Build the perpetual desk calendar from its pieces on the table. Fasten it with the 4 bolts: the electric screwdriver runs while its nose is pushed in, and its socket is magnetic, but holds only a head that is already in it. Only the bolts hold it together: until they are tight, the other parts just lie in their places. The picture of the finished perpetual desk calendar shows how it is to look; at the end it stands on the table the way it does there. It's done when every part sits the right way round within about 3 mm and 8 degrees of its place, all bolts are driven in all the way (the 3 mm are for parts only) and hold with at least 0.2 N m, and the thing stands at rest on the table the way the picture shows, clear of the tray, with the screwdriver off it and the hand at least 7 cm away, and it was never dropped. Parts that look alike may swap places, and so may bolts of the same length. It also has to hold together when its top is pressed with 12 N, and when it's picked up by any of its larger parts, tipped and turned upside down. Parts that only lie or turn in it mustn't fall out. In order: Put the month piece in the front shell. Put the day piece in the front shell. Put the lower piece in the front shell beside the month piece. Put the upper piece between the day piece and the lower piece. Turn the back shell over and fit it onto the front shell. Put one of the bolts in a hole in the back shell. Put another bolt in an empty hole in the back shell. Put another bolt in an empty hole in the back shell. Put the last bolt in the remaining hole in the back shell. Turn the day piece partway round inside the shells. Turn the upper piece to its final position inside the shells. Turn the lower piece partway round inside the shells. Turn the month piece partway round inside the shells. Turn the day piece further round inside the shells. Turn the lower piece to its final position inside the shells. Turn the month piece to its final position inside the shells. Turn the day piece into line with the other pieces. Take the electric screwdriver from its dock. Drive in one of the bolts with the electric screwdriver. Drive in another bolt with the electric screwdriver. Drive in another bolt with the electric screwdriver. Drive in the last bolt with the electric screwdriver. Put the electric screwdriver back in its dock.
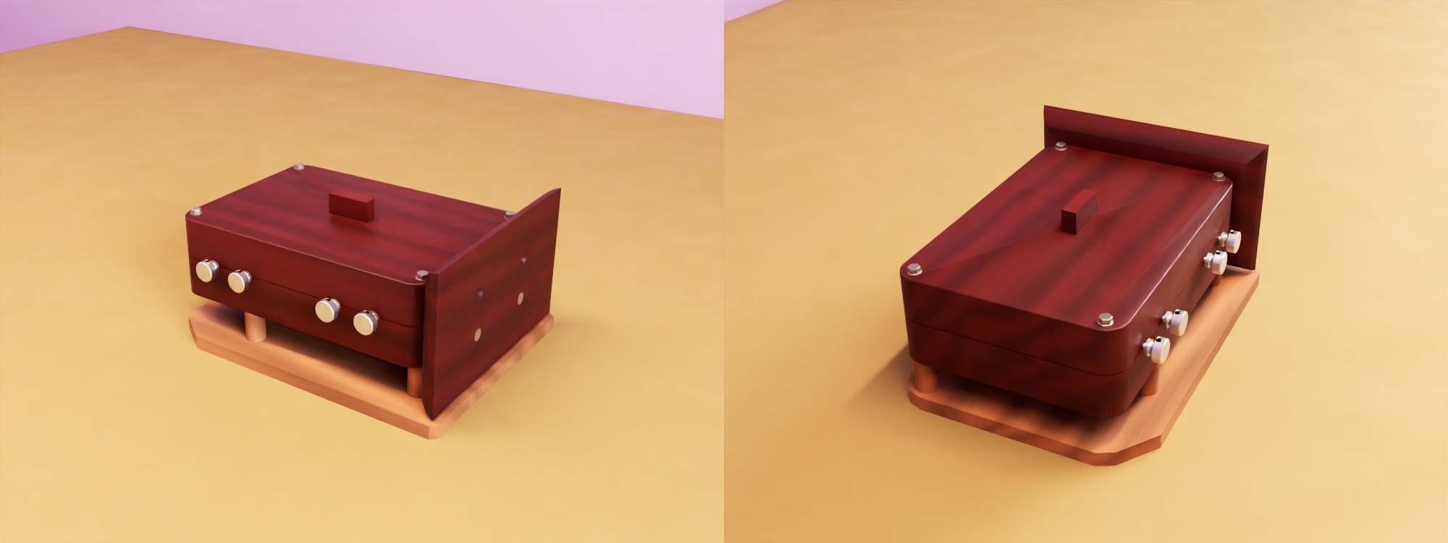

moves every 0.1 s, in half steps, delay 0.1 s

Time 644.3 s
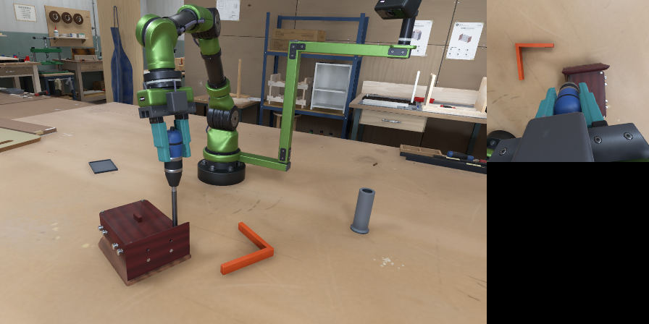C521 R469556399515597483427499431035e474490484

R500510500
R501510498
R501510498
R500512500500500500500
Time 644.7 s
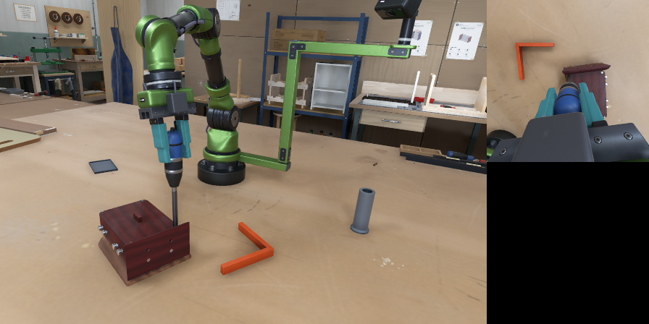C521 R469556399515597484427500431036e474490483

hold
hold
R500510500
R500512500
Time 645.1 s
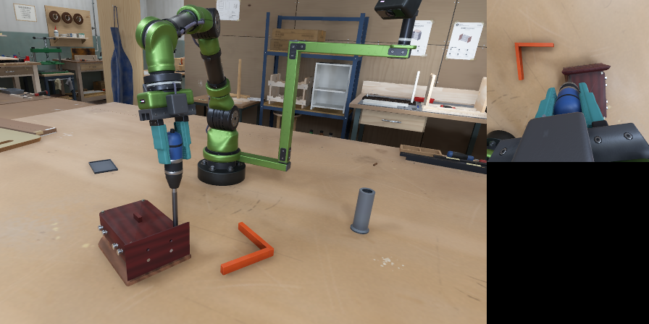C521 R469557399515598484427500431036e474490483

hold
hold
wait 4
R500508500500498500500
R500504500
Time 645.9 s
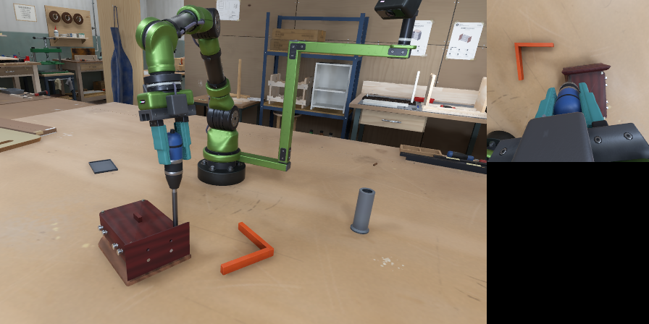C521 R469557399515598484428500431036e474490483

R500502500500498500500
R500502500500498500500
R500502500500498500500
R500500500500496500500
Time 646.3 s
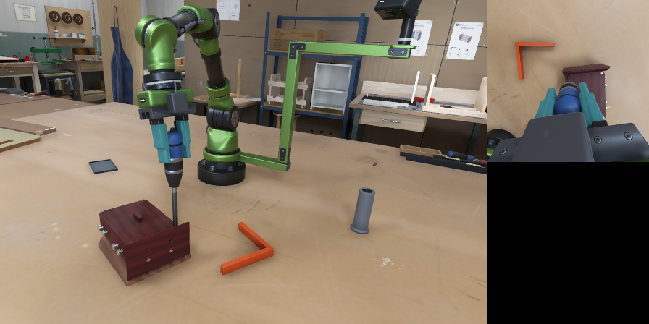C521 R469556399515598484429500430036e474490483

R500500500
R500500500500496500500
R502498501
R500496500500498500500
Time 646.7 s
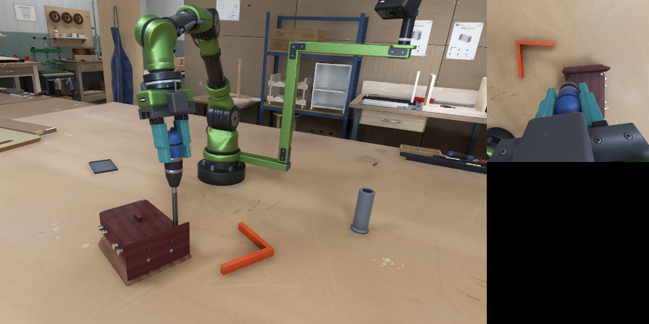C521 R469556399516598485431500428036e474490483

R502494501500498500500
R502490501500498500500
R502488501
R500488500
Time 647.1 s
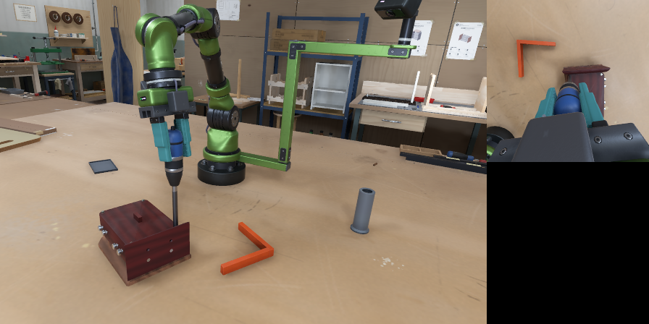C521 R469555399516598485431499427036e474490483

hold
hold
R500498500
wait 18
R499492502
R496482505
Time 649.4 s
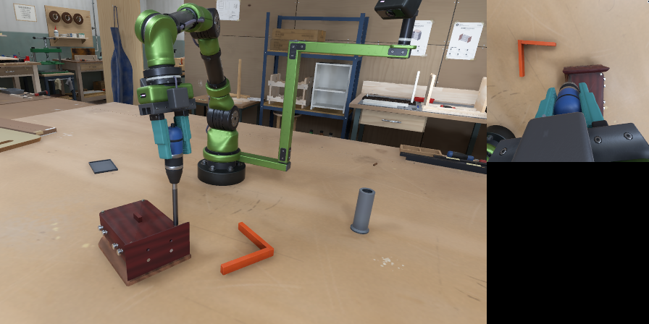C521 R469554399516598485432500427036e474490483

R489476511
R480482522
R469488532500502500500
R459492546
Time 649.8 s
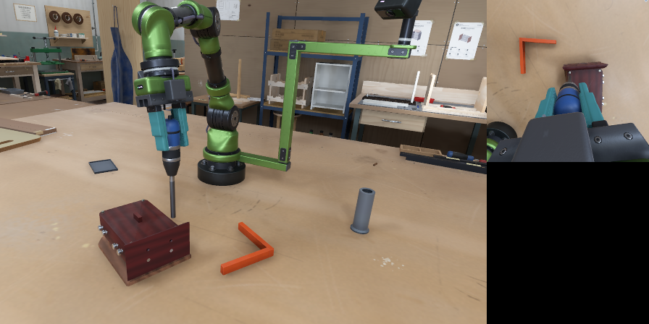C521 R467550401516598485432499427036e474489486

R453492554500504500500
R450490557
R449490554500502500500
R449492554502504501500
